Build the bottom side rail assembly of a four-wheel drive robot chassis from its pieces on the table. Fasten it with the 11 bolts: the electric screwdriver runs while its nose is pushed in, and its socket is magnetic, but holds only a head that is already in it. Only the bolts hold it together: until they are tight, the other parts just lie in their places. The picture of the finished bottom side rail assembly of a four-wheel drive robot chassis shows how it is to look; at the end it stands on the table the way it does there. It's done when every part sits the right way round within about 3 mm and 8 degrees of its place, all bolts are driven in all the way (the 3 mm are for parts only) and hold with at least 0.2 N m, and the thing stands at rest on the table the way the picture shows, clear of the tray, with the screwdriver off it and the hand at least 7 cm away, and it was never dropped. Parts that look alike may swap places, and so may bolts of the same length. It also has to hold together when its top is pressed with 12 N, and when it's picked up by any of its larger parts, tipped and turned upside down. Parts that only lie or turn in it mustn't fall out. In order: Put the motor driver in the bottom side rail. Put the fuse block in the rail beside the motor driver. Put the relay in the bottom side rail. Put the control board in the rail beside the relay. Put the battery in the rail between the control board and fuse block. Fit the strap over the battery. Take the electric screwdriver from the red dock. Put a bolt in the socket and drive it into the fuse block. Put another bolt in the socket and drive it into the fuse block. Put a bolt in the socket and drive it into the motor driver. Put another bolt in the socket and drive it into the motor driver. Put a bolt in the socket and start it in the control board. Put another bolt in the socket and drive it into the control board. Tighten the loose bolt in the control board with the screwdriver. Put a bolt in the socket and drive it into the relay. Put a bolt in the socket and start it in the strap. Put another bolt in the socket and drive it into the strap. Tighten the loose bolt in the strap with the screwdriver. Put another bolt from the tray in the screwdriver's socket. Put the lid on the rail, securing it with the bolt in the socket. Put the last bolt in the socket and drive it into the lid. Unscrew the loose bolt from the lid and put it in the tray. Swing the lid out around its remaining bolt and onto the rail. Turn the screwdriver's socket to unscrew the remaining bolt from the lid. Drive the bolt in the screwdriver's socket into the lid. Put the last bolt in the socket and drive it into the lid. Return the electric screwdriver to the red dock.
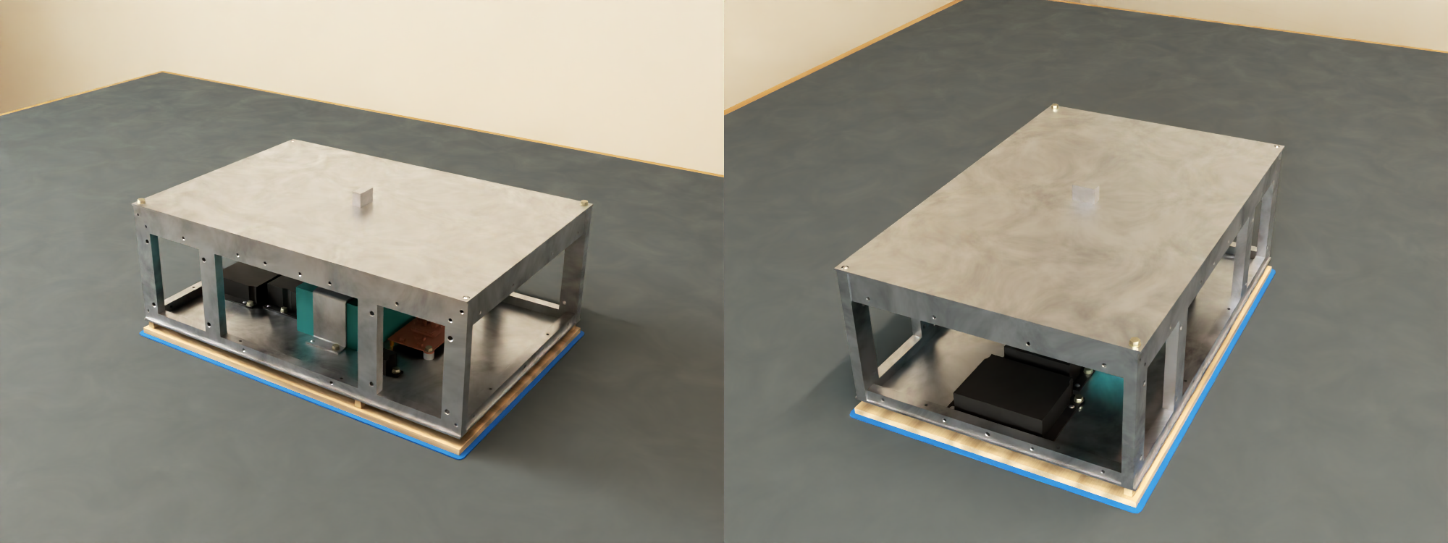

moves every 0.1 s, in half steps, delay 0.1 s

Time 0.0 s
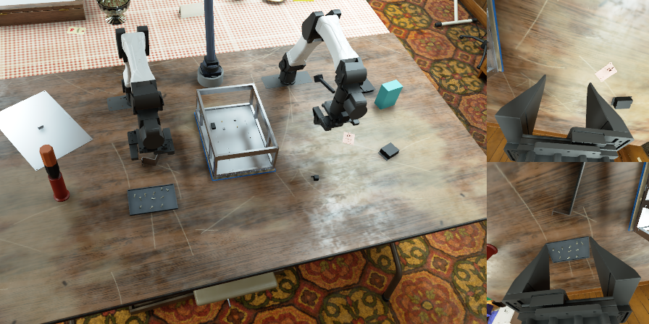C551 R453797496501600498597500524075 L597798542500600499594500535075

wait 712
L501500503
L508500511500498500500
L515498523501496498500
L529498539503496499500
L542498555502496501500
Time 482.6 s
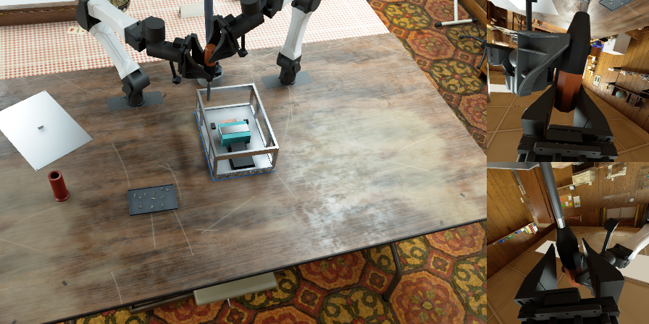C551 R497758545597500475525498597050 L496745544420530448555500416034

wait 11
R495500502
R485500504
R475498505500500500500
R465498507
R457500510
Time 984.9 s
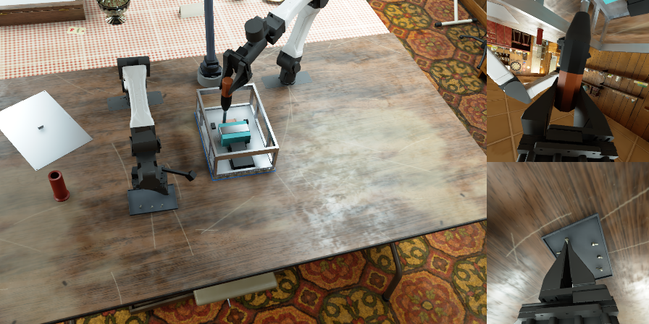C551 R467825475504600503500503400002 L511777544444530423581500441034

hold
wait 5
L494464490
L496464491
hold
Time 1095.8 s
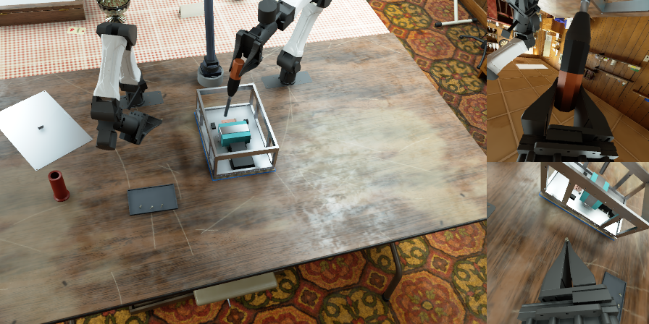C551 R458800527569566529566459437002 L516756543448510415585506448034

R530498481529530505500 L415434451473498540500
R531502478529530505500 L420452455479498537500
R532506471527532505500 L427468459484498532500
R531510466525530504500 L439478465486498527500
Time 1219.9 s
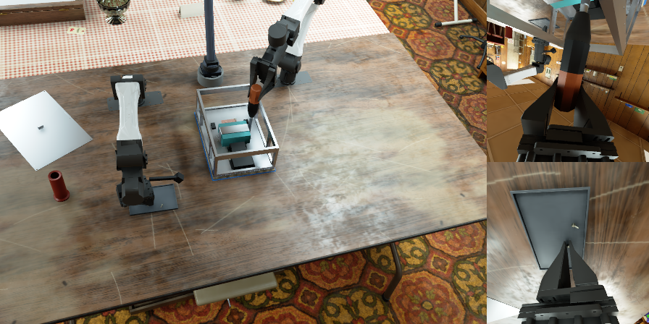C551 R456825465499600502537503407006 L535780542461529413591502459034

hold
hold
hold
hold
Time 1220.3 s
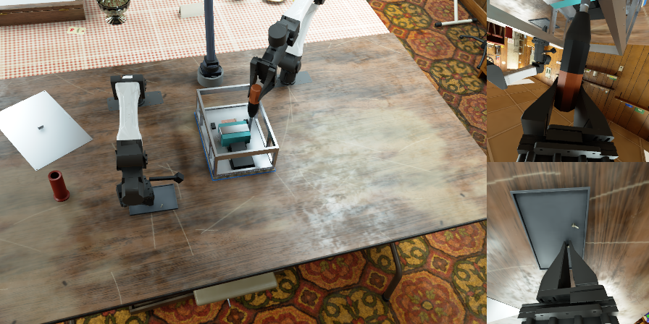C551 R456825465499600502537503407006 L535780542461529413591502459034

hold
hold
hold
hold
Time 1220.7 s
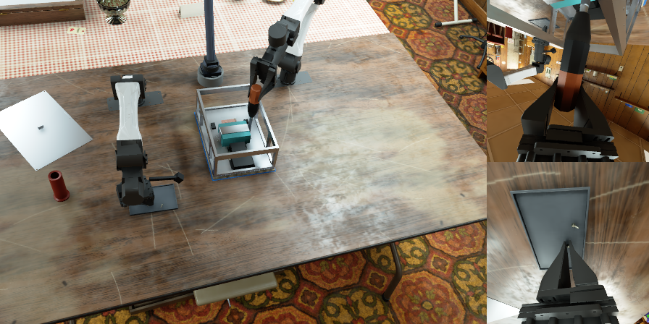C551 R456825465499600502537503407006 L535780542461529413591502459034

hold
hold
hold
hold
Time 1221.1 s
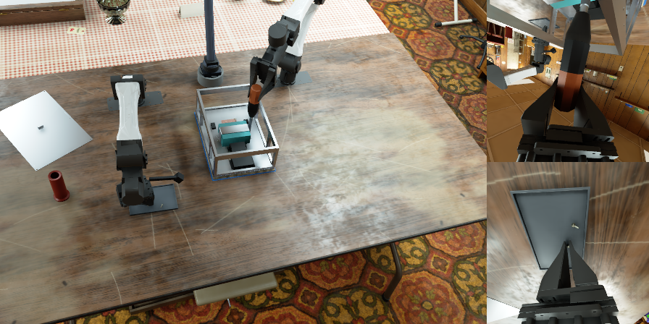C551 R456825465499600502537503407006 L535780542461529413591502459034

hold
hold
hold
hold
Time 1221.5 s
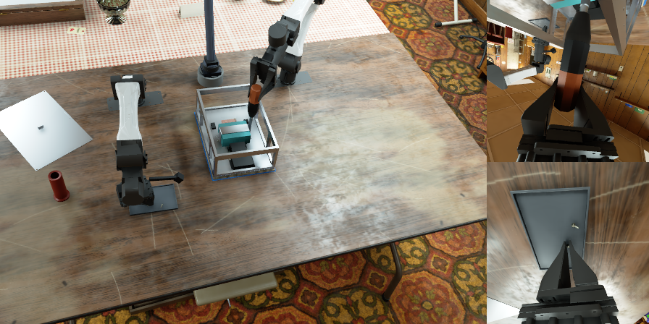C551 R456825465499600502537503407006 L535780542461529413591502459034

hold
hold
hold
hold
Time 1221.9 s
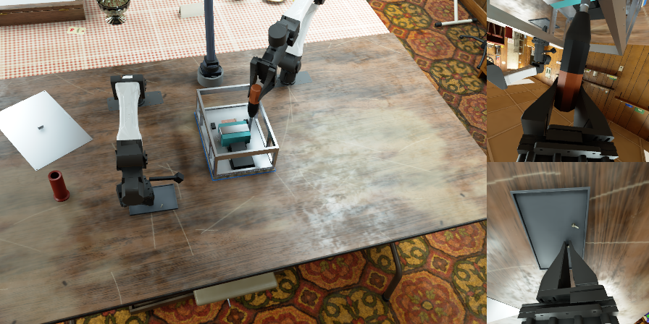C551 R456825465499600502537503407006 L535780542461529413591502459034

hold
hold
hold
hold
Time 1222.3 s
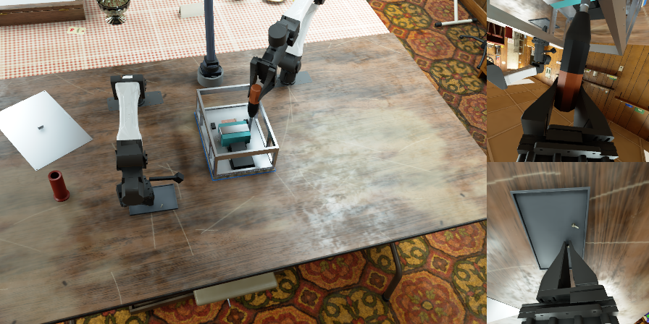C551 R456825465499600502537503407006 L535780542461529413591502459034

hold
hold
hold
hold
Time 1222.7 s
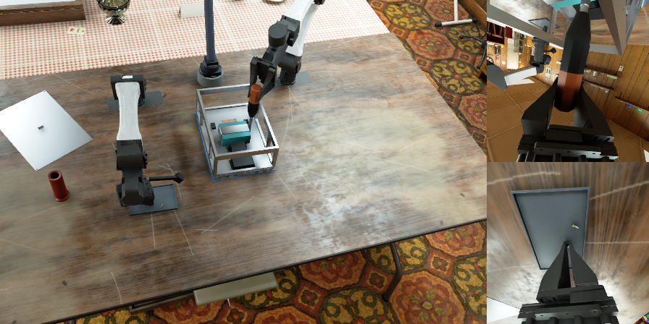C551 R456825465499600502537503407006 L535780542461529413591502459034

hold
hold
hold
hold
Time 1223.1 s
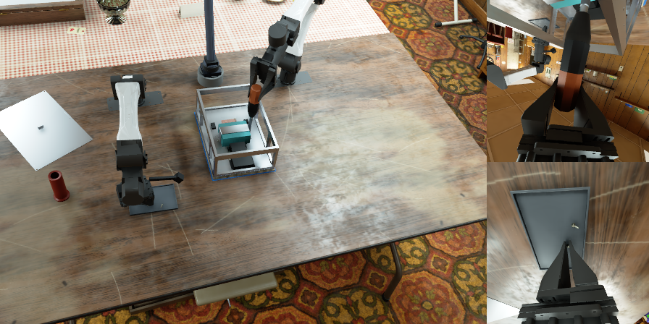C551 R456825465499600502537503407006 L535780542461529413591502459034

hold
hold
hold
hold
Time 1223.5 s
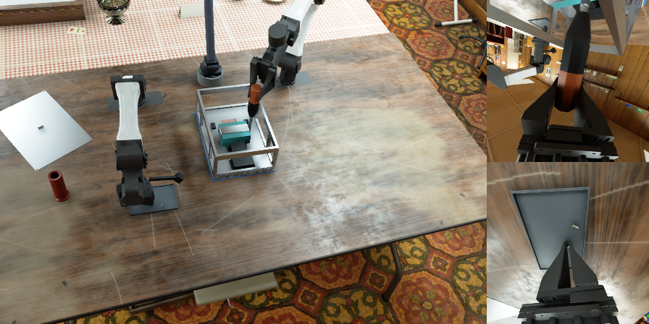C551 R456825465499600502537503407006 L535780542461529413591502459034

hold
hold
hold
hold
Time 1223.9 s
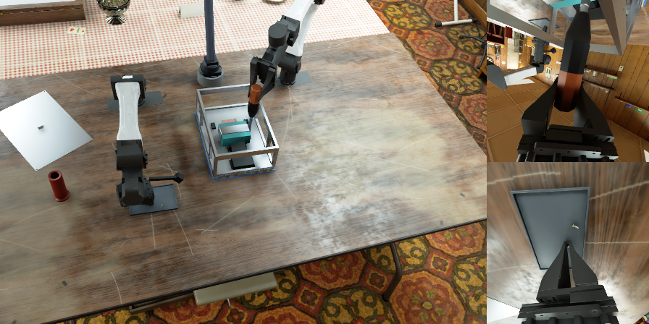C551 R456825465499600502537503407006 L535780542461529413591502459034

hold
hold
hold
hold
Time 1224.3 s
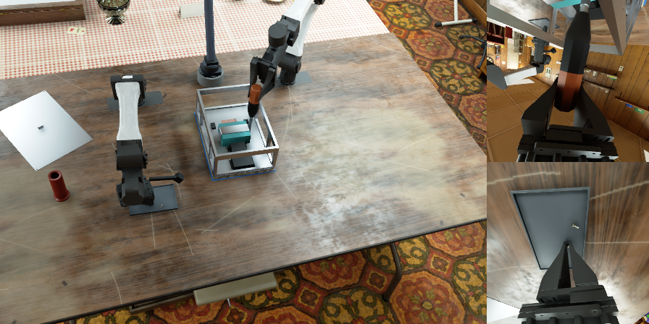C551 R456825465499600502537503407006 L535780542461529413591502459034

hold
hold
hold
hold
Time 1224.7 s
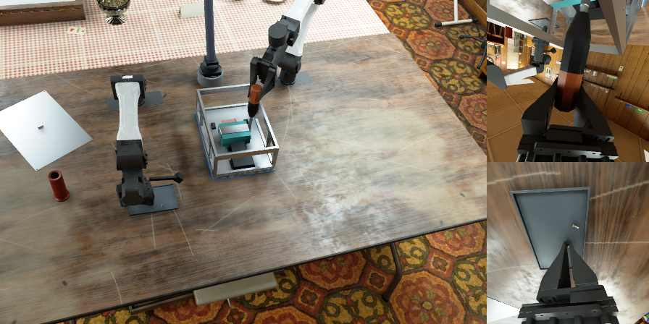C551 R456825465499600502537503407006 L535780542461529413591502459034

hold
hold
hold
hold
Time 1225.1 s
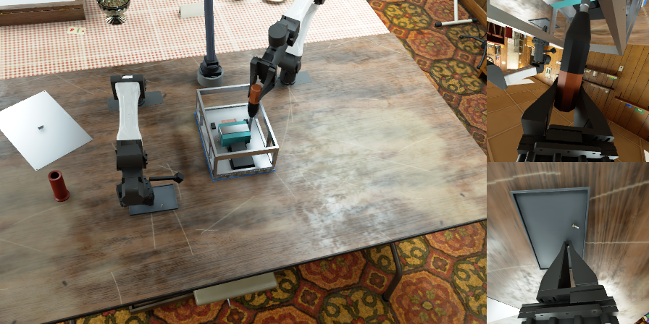C551 R456825465499600502537503407006 L535780542461529413591502459034

hold
hold
hold
hold
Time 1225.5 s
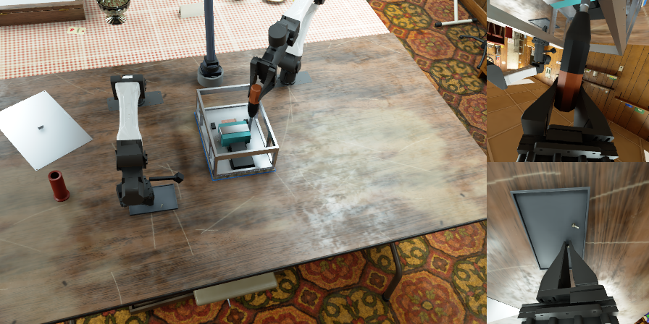C551 R456825465499600502537503407006 L535780542461529413591502459034

hold
hold
R501500498500500500514 L526600556545502478500
R501500498500500500507 L518572540533500483500
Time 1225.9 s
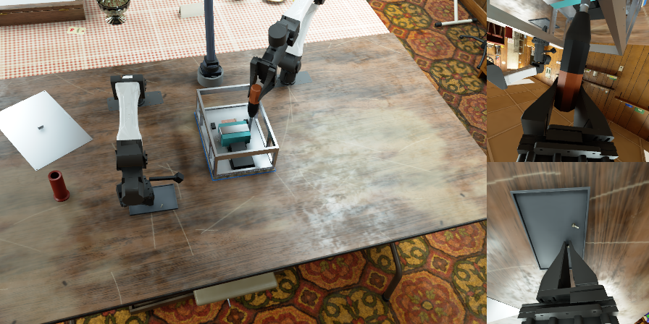C551 R456825465499600502537503407006 L535780542461529413591502459034

L509540522519500489500
L504514509510500494500
R500500500 L499496502501500498500
R498496499 L496478496492500503500
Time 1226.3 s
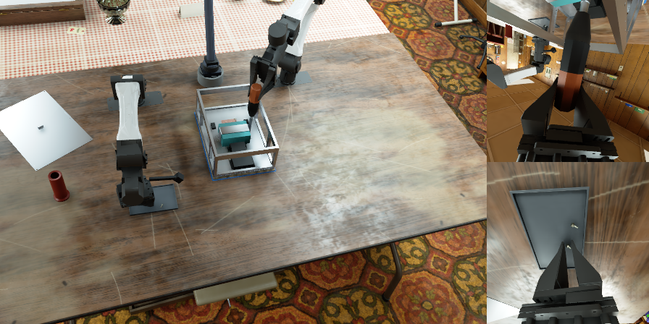C551 R456825464499600502537502407013 L535779542461529413591502460034

R500492500 L494466490487500507500
R502490501 L495464488487502507500
R500490500
R500490500 L491466491487500507500
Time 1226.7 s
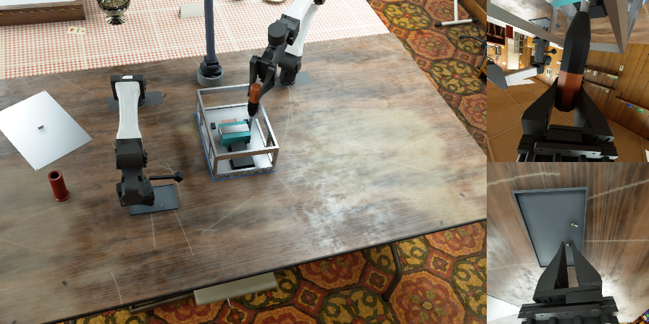C551 R456823464499600502537502407013 L534779542461530413591501459034

R500488500
R498492499501494498500
R496496498502488496500
R492500498502482496500
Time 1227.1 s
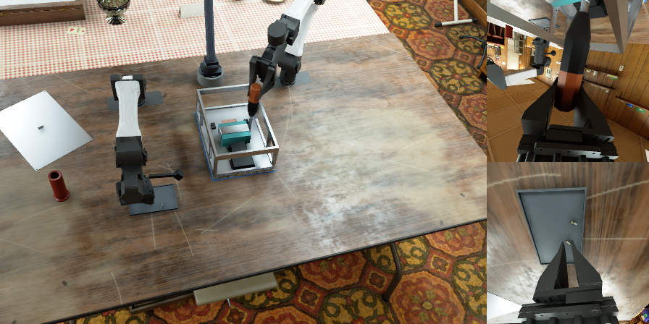C551 R456821464499600502539502408013 L534779542461530413591501459034

R488500496502480496500
R489500495502480496500
R491500495502484496500
hold
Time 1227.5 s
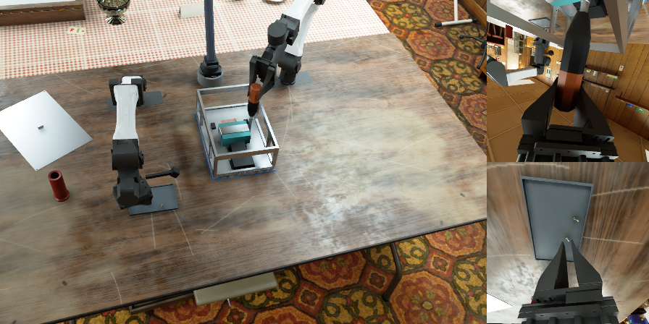C551 R454821463501600503550502414013 L534779542461530413591501459034

hold
R500500500
hold
hold
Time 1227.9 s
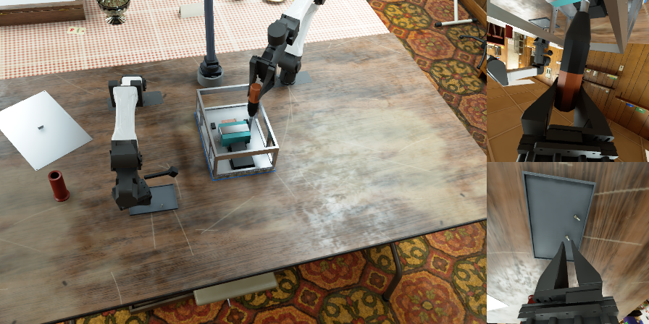C551 R454821463501600503552502415013 L534779542461530413591501459034

hold
hold
hold
hold
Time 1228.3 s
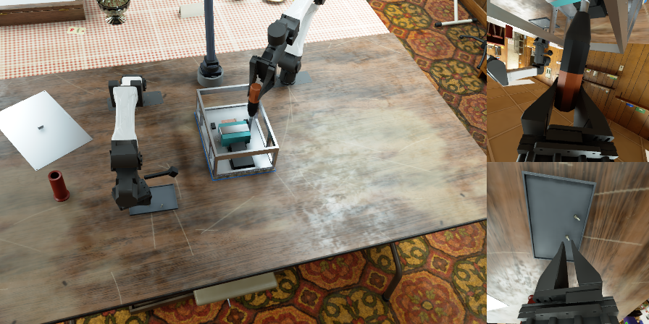C551 R454821463501600503552502415013 L534779542461530413591501459034

hold
hold
hold
hold
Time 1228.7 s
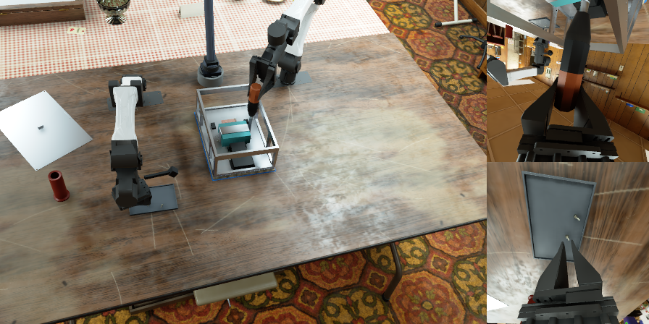C551 R454821463501600503552502415013 L534779542461530413591501459034

hold
hold
hold
hold
